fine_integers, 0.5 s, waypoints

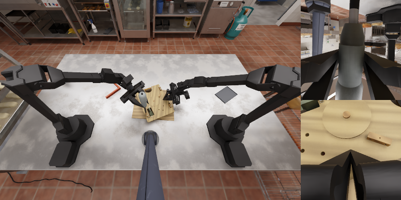R 260 -99 809, -3 58 -82, 100 5 0, 0. L 149 29 953, -68 -70 -20, 71 -70 6, 29. Head 0 60. Camera -93 0 1412, 50 0 -87, 0 -100 0
26030,-9914,80903,-18227,-19065,-5767,0,14861,2872,95289,19529,7583,-15525,2939,6,10462

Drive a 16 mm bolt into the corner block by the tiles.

26031,-9921,80909,-18238,-19069,-5785,0,14856,2866,95066,19529,7580,-15517,1939,6,10462
